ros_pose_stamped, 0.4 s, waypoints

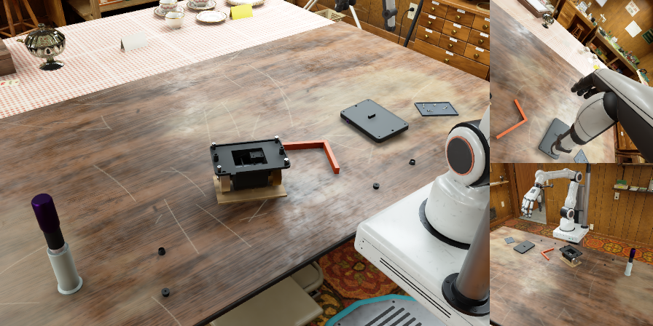R 475 -87 377, 0 -4 -100, 100 0 0, 135, tips 21 -10 177, 30 145 178, 6 148 178, -18 148 173, -40 146 147. Camera -271 785 766, 66 -46 -60, -58 -82 0
pose: {position: {x: 0.4752, y: -0.0871, z: 0.3767}, orientation: {x: 0.708, y: 0.706, z: -0.012, w: 0.015}}
gripper: {position: 0.1351}
thumb: {thumb_x: 0.0214, thumb_y: -0.0099, thumb_z: 0.1768}
index: {index_x: 0.0299, index_y: 0.1454, index_z: 0.1777}
middle: {middle_x: 0.0056, middle_y: 0.1476, middle_z: 0.1780}
ring: {ring_x: -0.0178, ring_y: 0.1478, ring_z: 0.1727}
little: {little_x: -0.0399, little_y: 0.1458, little_z: 0.1465}

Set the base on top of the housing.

pose: {position: {x: 0.5329, y: -0.1276, z: 0.3376}, orientation: {x: 0.668, y: 0.703, z: -0.103, w: 0.221}}
gripper: {position: 0.1363}
thumb: {thumb_x: 0.0214, thumb_y: -0.0141, thumb_z: 0.1762}
index: {index_x: 0.0299, index_y: 0.1470, index_z: 0.1774}
middle: {middle_x: 0.0056, middle_y: 0.1472, middle_z: 0.1779}
ring: {ring_x: -0.0178, ring_y: 0.1477, ring_z: 0.1727}
little: {little_x: -0.0399, little_y: 0.1460, little_z: 0.1469}
